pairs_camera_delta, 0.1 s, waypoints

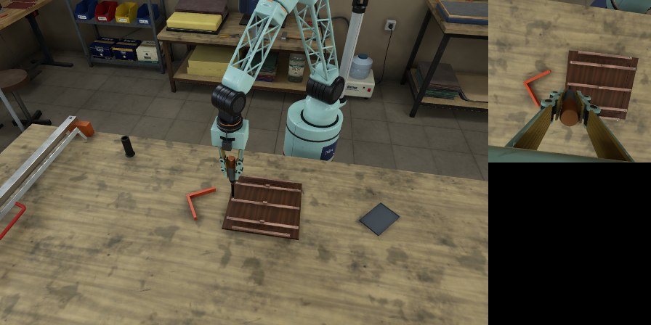R -48 39 1285, 0 71 70, 98 14 -15, 30. Base. Camera 1120, 0 -71 -70

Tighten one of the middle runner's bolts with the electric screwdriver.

position x=+0 y=+1 z=+4 rotation rx=+0.0 ry=+0.0 rz=-0.1 grip=-29 | base forward=+0 left=+1 turn_left=+0.0
